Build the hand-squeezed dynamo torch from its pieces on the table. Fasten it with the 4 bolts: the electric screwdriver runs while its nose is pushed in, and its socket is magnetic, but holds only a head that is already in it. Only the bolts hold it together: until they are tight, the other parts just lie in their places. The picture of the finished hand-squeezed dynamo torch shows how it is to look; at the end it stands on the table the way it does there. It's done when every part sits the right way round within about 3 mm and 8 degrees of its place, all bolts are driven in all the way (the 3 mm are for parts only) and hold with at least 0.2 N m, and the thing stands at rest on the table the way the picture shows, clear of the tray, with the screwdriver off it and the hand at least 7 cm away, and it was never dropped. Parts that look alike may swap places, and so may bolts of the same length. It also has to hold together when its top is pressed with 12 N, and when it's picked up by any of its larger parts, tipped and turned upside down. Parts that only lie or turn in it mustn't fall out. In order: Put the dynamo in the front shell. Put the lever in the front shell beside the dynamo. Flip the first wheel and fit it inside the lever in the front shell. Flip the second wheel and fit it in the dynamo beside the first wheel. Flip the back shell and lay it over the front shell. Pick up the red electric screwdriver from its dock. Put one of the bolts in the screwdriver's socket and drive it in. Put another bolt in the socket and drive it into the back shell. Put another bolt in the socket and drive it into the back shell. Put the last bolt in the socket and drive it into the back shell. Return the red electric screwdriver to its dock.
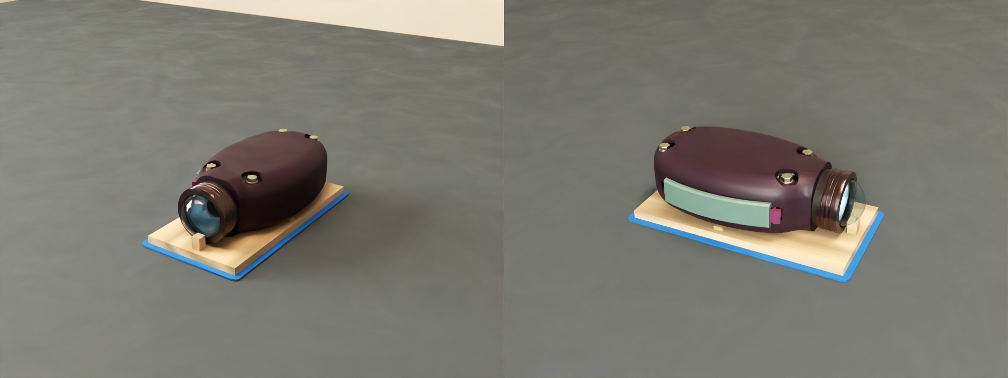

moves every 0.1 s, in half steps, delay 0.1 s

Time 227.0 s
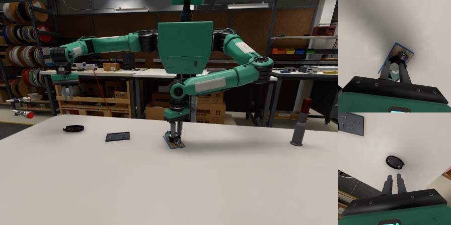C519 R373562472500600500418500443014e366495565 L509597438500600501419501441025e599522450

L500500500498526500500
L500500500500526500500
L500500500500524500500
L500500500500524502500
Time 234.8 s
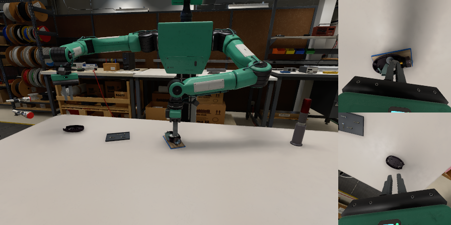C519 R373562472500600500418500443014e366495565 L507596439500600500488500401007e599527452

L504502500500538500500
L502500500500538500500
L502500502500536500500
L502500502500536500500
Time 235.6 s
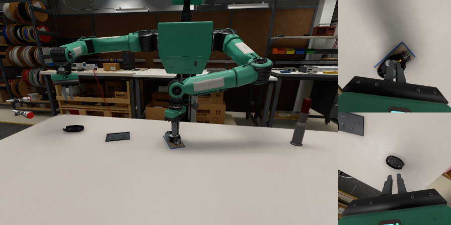C519 R373562472500600500418500443014e366495565 L508596439500600500438500421007e598523451

L502500502500536500500
L502500502500536502500
L502500500500524502500
L502500500500510500500
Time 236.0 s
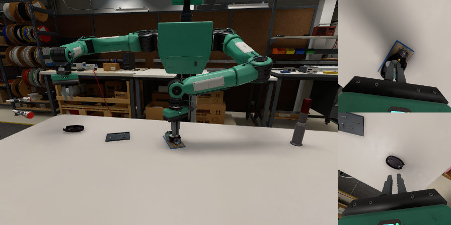C519 R373562472500600500418500443014e366495565 L508596439500600500420500440007e598521450

hold
hold
hold
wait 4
L502494502
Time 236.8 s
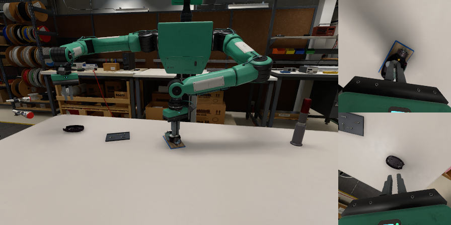C519 R373562472500600500418500443014e366495565 L508596439500600500419501441007e598521450

L504490502
L508492503
L510496507
hold
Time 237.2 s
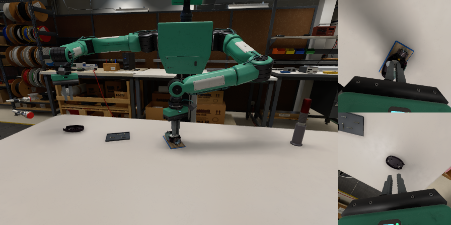C519 R373562472500600500418500443014e366495565 L508595439500600500419500441007e599520450

hold
L502498502
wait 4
L502500502
hold
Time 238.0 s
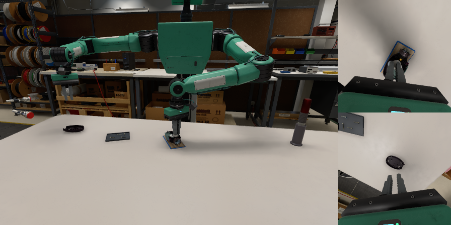C519 R373562472500600500418500443014e366495565 L509595440500600500419500441007e600520450

hold
L502500502
hold
L502502502
L500504502
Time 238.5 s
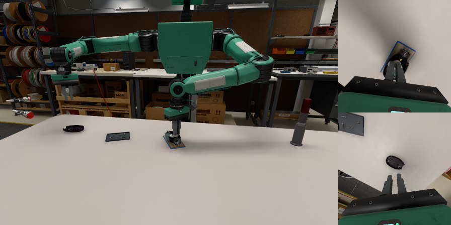C519 R373562472500600500418500443014e366495565 L509595440500600500419500441007e600521450

L502498502
hold
hold
hold
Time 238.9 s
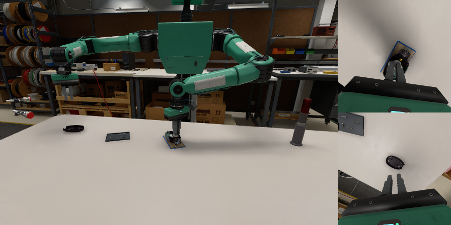C519 R373562472500600500418500443014e366495565 L509595440500600500419500441007e600521450

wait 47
L502496502
hold
L498496500
L494498496
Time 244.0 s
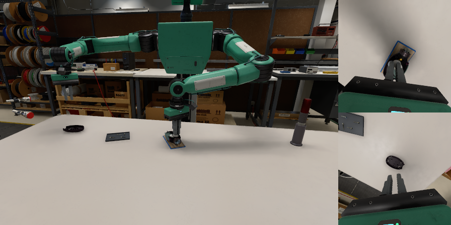C519 R373562472500600500418500443014e366495565 L509595440500600500419500441007e600520450

L494498494
hold
hold
hold
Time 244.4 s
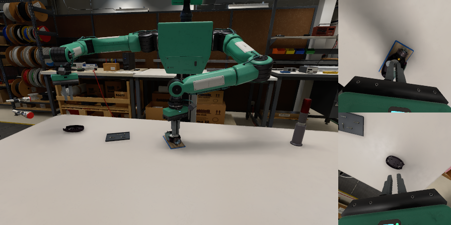C519 R373562472500600500418500443014e366495565 L508595439500600500419500441007e598520450

hold
L502498502
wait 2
L502500502
hold
L502502502
hold
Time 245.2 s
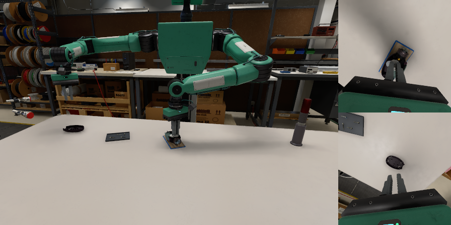C519 R373562472500600500418500443014e366495565 L508595439500600500419500441007e598521450

hold
L502500500
L504502502
L504502502
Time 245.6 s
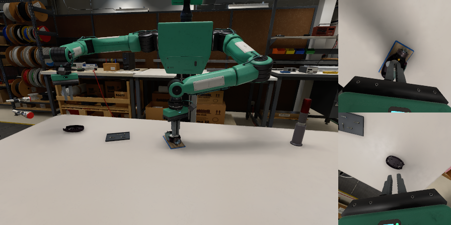C519 R373562472500600500418500443014e366495565 L508596439500600500419500441007e598521450

L502502502
L500502502
L502502502
L502498502
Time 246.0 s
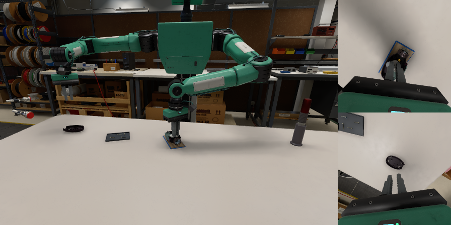C519 R373562472500600500418500443014e366495565 L508596439500600500419500441007e598521450

hold
hold
hold
hold
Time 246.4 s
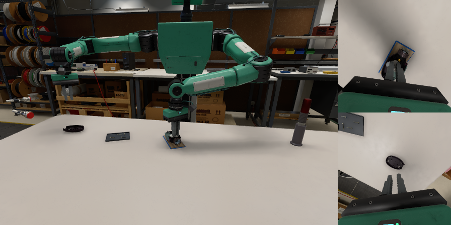C519 R373562472500600500418500443014e366495565 L508596439500600500419500441007e598521450

hold
hold
hold
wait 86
R500502502500496500540 L502492502
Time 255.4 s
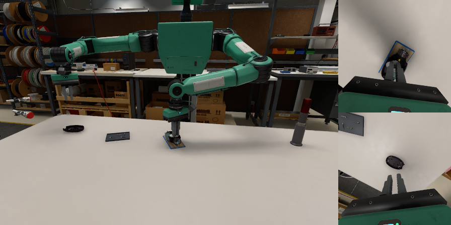C519 R373562472500600500418500443014e366495565 L508596439500600500419500441007e598521450

R496516502500486500540 L500478500498500502500
R492530501500472500540 L502458500500498504500
R490544499500458500540 L508438505501498508500
R488556499498446500528 L523426509503496512500
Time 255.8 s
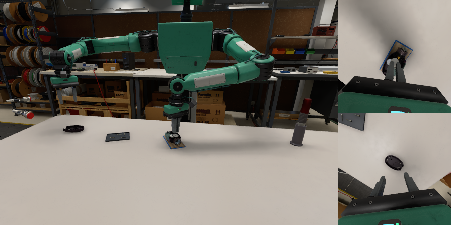C519 R371567472500600500427500432064e366496564 L508590439498600500419499441007e600519449

R488568503500438500500 L545426509503494518500
R486570505500438502500 L567434510505494522500
R488566505498442502500 L579440511506494524500
R488556505498450500500 L583450513506494524500
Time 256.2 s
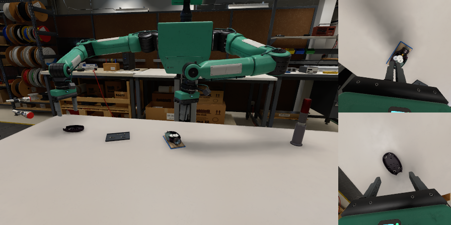C519 R368580472500600501459501409082e366500562 L516577441487599502422491438007e616514451

R486546503500458500500 L589458518506494524500
R488538503500466500500 L593464520508494524500
R494528500500476500500 L595466520508492524500
R498518502500486500500 L593464518507494522500
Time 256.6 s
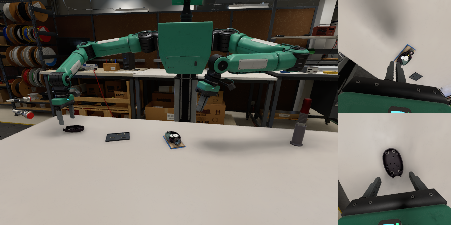C519 R365592473500600500492500400082e367503560 L537567445467594505428479433007e642511462

L591462516507494522500
R500500502498498502500 L589460512508494524500
R500496502 L591462510508494524500
R500496502500500500500 L595462510508494524500
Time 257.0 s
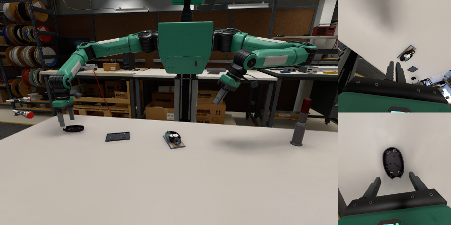C519 R365594473500600500497500400082e367504559 L556559448452587508436471429007e664507481

L593464512509494521500
L587466513509496519500
L577468513507496520500
L565470514505496518500
